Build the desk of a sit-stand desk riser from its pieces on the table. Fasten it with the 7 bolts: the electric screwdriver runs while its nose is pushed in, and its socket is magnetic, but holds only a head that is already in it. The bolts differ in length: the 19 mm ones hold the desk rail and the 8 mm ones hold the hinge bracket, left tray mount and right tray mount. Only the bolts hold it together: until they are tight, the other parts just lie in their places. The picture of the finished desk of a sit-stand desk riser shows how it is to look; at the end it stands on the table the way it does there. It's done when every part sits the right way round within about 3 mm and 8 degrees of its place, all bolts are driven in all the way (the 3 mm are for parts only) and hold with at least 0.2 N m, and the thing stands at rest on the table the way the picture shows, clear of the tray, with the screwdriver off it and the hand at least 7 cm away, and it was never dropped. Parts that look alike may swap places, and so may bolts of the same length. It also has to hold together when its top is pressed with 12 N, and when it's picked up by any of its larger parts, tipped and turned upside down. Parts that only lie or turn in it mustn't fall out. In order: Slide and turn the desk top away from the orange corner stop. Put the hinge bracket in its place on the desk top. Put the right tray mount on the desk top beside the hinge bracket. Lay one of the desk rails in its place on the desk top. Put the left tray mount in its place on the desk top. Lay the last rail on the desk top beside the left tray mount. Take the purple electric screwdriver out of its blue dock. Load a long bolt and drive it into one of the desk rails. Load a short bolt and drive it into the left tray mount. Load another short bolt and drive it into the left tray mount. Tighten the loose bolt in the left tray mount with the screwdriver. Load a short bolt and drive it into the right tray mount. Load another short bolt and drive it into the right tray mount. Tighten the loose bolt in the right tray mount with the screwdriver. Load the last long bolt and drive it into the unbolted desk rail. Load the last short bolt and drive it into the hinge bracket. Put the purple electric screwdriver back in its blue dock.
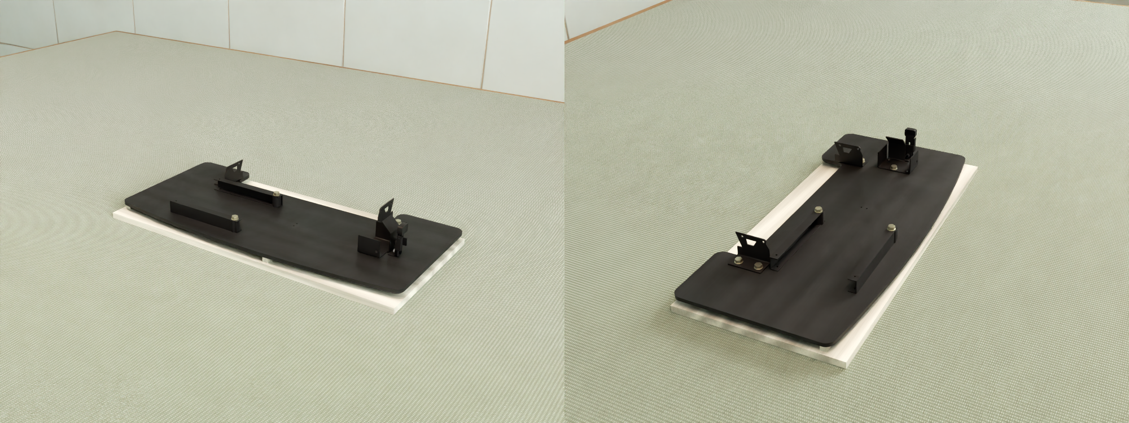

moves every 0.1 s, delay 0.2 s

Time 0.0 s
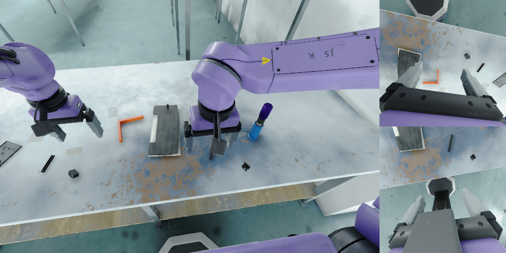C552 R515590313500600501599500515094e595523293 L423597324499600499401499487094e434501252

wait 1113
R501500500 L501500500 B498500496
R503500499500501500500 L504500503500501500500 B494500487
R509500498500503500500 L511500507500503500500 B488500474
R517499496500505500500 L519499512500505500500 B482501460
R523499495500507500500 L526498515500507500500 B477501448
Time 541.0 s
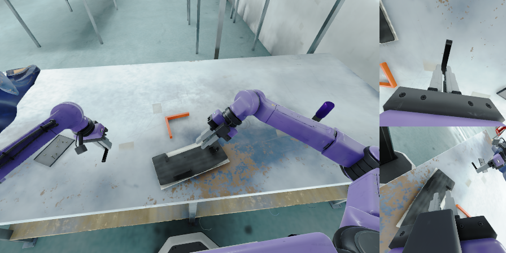C552 R509623335434570473425442532016e611592298 L417648346521597508402521496010e377588263

R443490488523465494500 L559478481510480465500
R444491489523465494500 L559477481510479465500
R445493490522467495500 L557476481510479465500
R450500490519471496500 L554477482510480466500e494498471
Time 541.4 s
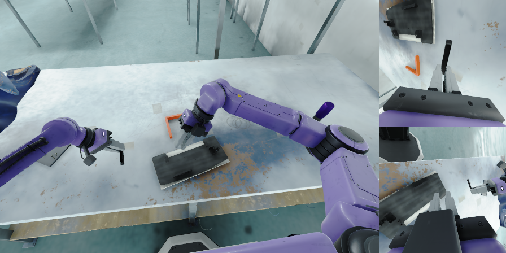C552 R492620331448579469418443493016e593588312 L433643341547585523416551482010e372587250

R457508490515477497500 L548479484510482469500
R470515491509486498500 L539482487508485475500
R481517493505493499500 L529486491506489481500
R491513496 L518491494
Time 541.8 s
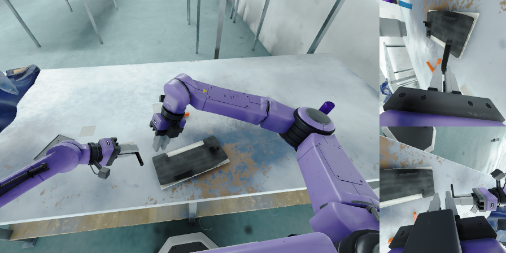C552 R476619328463589472425454453016e574581320 L451636335566561543445579474010e370586241

R496508497 L510496497502497493500
L505499498501499497500
hold
hold
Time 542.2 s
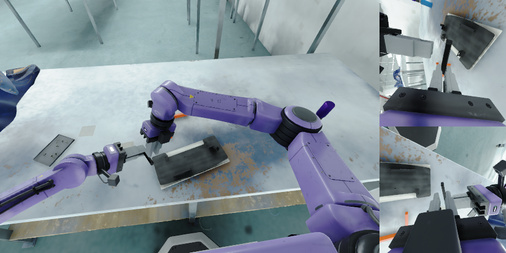C552 R469623325467591474429458443016e569582320 L460632332571544555465590474010e370585239

hold
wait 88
R500502499
R499504498499500501500
R499506497498500502500
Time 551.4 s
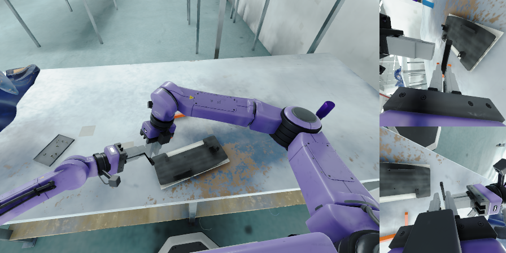C552 R469623325467591474429458444016e569582320 L460632332571543555466590474010e370586239

R498507497
R498507497
R498507498499500501500
R497507498
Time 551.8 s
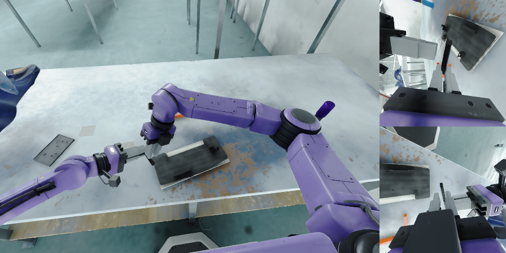C552 R469625325466590473429456444016e569583320 L460632332571543555466590474010e370586239

R497507498
R497507498
R497507498
R497507498
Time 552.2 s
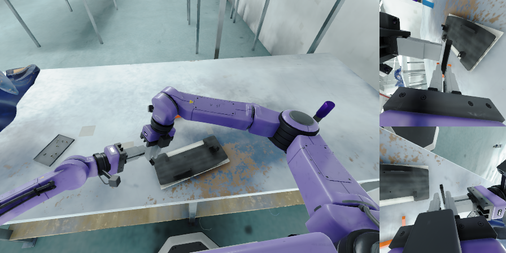C552 R468627324465590472430455445016e569585320 L460632332571543555466590474010e370586239

R497507497
R498506498
hold
hold
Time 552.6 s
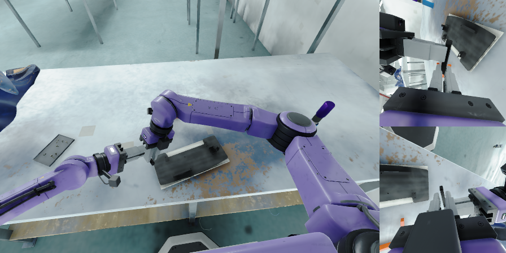C552 R467629323465589472430455445016e568586320 L460632332571543555466590474010e370586239

hold
hold
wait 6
R500500500500500500484
hold
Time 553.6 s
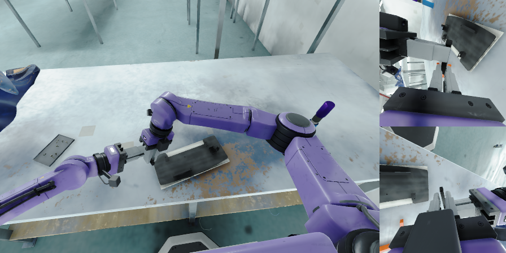C552 R467630323465589472430455445016e568587320 L460632332571543555466590474010e370586239

hold
hold
L500499500
hold
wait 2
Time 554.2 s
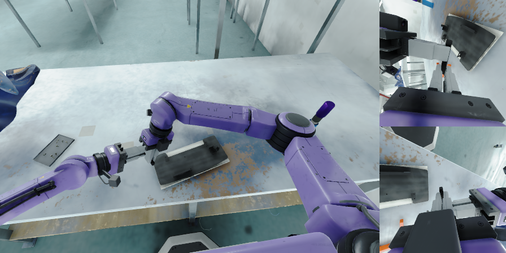C552 R466630323465590472430455444006e568586320 L460632332571543555466590474010e370586239

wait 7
L500499500500500500514
L500499500500500500510
hold
hold
hold
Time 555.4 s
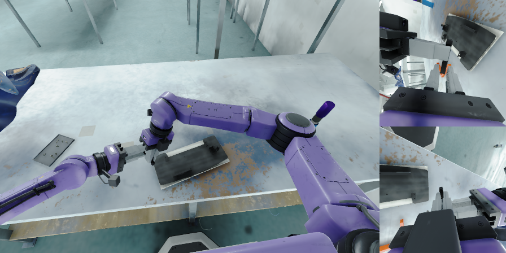C552 R467630323465590472430455445006e568587320 L460631332571543555466590474020e370586239

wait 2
L497498497
L491495493
L484490487
L478487482
L477486480
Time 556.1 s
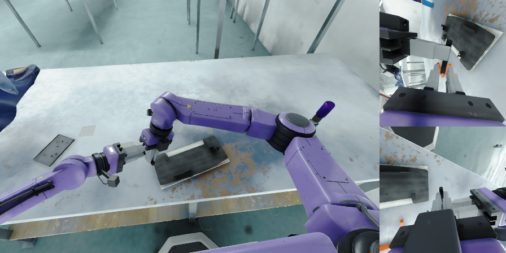C552 R467630323465589472430455445006e568587320 L459631331571543555466590474020e369585238

L479488483
L485491488
hold
hold
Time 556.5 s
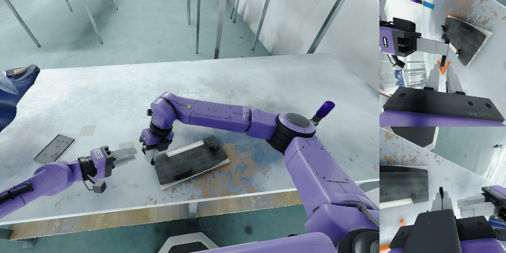C552 R467630323465589472430455445006e568587320 L452627326571543556466590474020e368576230

L499499499
hold
hold
hold
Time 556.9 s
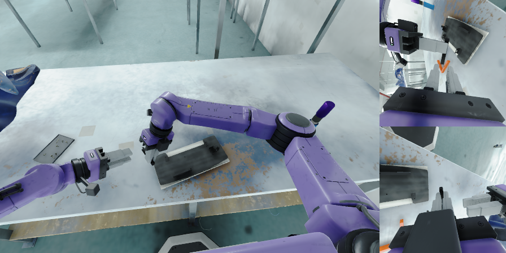C552 R467630323465589472430455445006e568587320 L450626324571543555466590474020e368573228

hold
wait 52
R503501501501497500500
R507503503504491499500
R513507507507481498500
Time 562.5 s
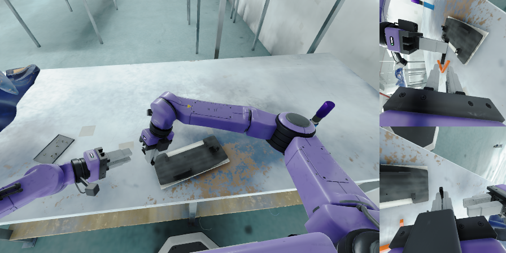C552 R467630323465589472430455445006e568587320 L450626324571543555466590474020e368573228

R519510511511472497500
R523513514513465497500
R526514517515461496500
R527515519515459496500
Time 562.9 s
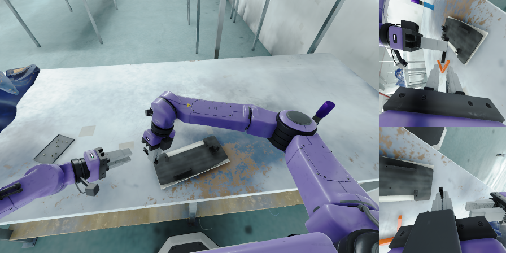C552 R470632325471592473439460432006e568584320 L450626324571543555466590474020e368573228

R528515520516458495500
R529515520516458495500
R529514520516458495500
R529514520516459495500
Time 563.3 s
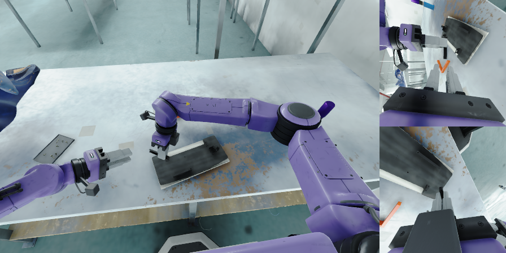C552 R478637330485597479473475407006e567578321 L450626324571543555466590474020e368573228

R527515519515460496500
R522520516513465496500
R517526513510473497500
R511530508507482498500
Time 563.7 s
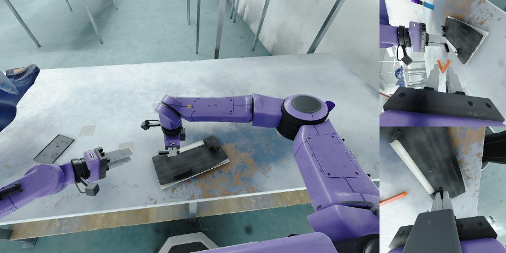C552 R486641336497600492516493402006e569573321 L450626324571543555466590474020e368573228

R506530505
R503523502
R501514501
hold
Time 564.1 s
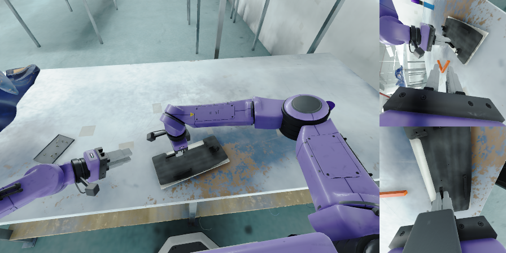C552 R491650339501600501539500408006e569573321 L450626324571543555466590474020e368573228

hold
hold
hold
hold
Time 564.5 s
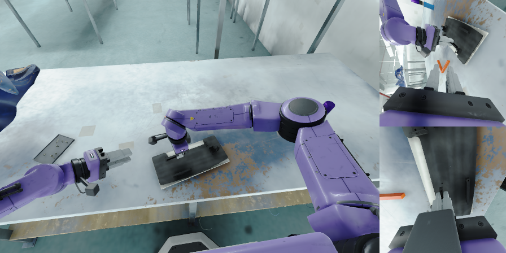C552 R491653340501600501540501408006e569575321 L450626324571543555466590474020e368573228

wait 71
R500502500
R500504500
R501506499
R501507499
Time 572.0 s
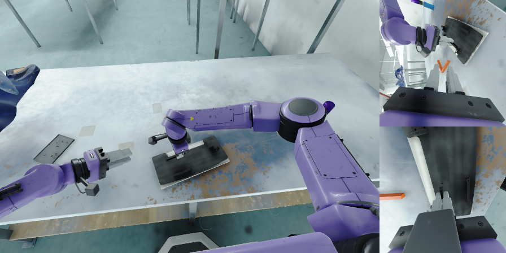C552 R491653340500600501540501408006e569575321 L450626324571543555466590474020e368573228

R501508499
R501508499e500508499
R502508500
R502508500
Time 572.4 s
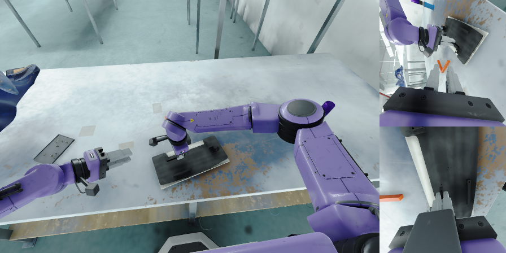C552 R491655339501600501540501408006e569576321 L450626324571543555466590474020e368573228

R501508500
R500508499
R500508499
R500508499
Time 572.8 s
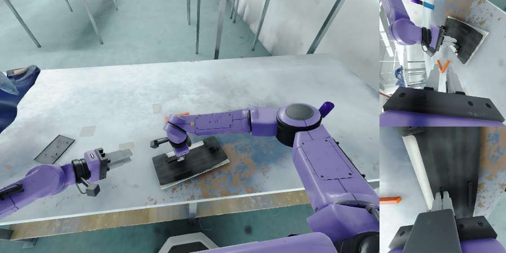C552 R492659339500600501540501408006e569579321 L450627324571543555466590474020e368573228

R500506500
hold
R500500500
hold
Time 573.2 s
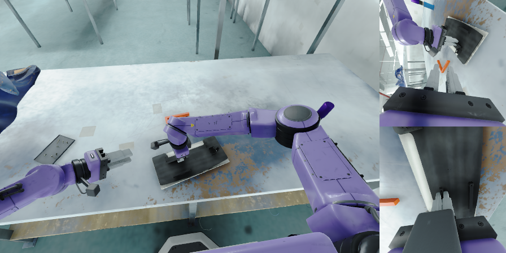C552 R492661339500600501540501408006e569581321 L450627324571543555466590474020e368573228

hold
hold
hold
hold
hold
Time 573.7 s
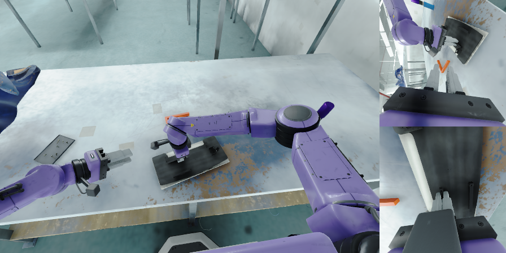C552 R492661339500600501540501408006e569581321 L450627324571543555466590474020e368573228

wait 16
R501499500
R501498501
R501499501
R501502501
R501504501
R501504500
R500500500
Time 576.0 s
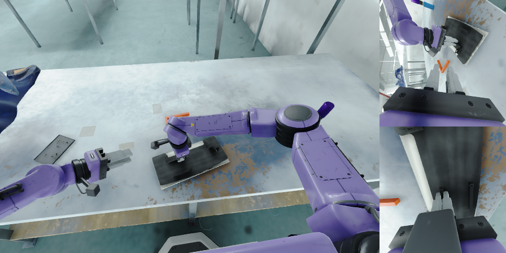C552 R492661339500600501540501408006e569580321 L450627324571543555466590474020e368573228

hold
hold
hold
hold
